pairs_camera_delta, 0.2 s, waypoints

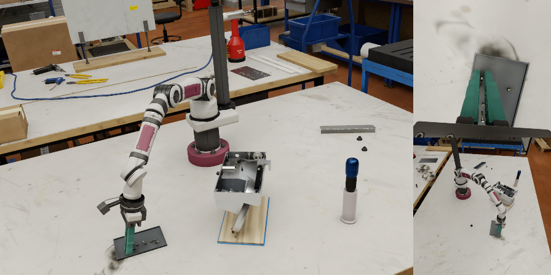R -227 324 1198, -12 93 35, -41 -37 83, 7. Camera 818, -10 -89 -45

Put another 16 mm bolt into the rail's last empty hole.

position x=+1 y=-13 z=-6 rotation rx=+0.2 ry=+0.4 rz=+0.2 grip=-7
